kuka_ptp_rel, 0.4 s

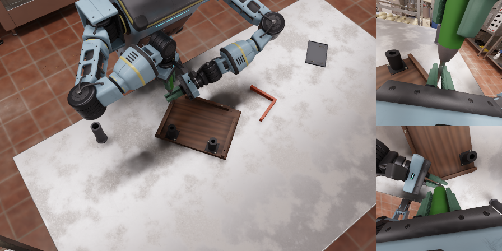R joints 121 41 -75 138 -83 97 -112, 342 -135 947, 6 6 -100, 49 -87 -2, 33. L joints 108 21 -108 113 -58 3 -56, 338 -145 847, -17 -94 -30, -98 19 -2, 9. Torso joints 354. Base. Camera 986 -524 1961, -39 29 -88, 59 81 1

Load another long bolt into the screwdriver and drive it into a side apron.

R: PTP_REL {A1 0.03, A2 -0.04, A3 0.01, A4 0.04, A5 0.02, A6 0.01, A7 0.08}
R: GRIP(0.0)
L: PTP_REL {A1 9.49, A2 -3.84, A3 -11.01, A4 3.79, A5 5.38, A6 -16.15, A7 1.54}
L: GRIP(0.4)
